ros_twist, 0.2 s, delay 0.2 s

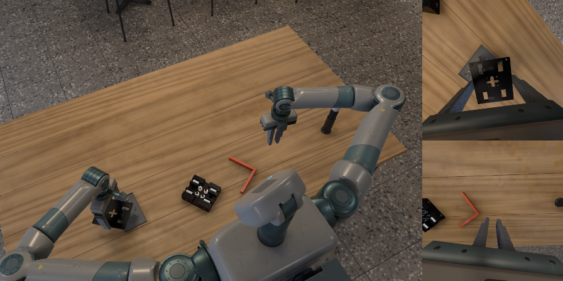R 473 -329 177, 0 0 -100, -17 -98 0, 21. L 505 357 91, 0 0 -100, -80 61 1, 109. Base. Camera -162 278 1403, 50 -26 -83, -45 -90 1

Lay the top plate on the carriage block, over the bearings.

right_twist: {linear: {x: 0.000, y: 0.000, z: 0.000}, angular: {x: 0.00, y: 0.00, z: 0.00}}
right_gripper: {position: 0.021}
left_twist: {linear: {x: -0.034, y: -0.235, z: 0.005}, angular: {x: -0.01, y: 0.02, z: -0.21}}
left_gripper: {position: 0.099}
cmd_vel: {linear: {x: 0.000, y: 0.000}, angular: {z: 0.00}}
